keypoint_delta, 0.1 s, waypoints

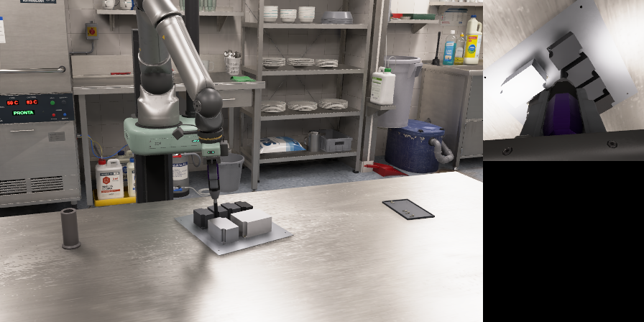R -70 449 1299, 6 99 8, -6 -8 100, 30. Base. Camera 595, 0 29 96, 100 -2 0

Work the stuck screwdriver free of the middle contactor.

R500504500498499509500501489 B500500500
